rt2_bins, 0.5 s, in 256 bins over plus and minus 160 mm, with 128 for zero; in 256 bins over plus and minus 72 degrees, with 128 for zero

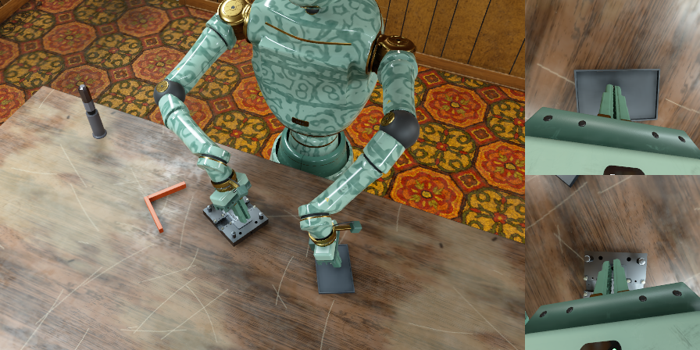R 562 -9 59, 8 41 -91, 98 -20 -1, 6. L 570 273 18, -7 33 -94, 98 22 0, 2. Base. Camera 1304 407 1279, -57 -27 -77, -41 91 -2

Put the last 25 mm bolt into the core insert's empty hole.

0 128 127 121 128 128 128 255 124 119 159 118 125 128 254 128 128 128
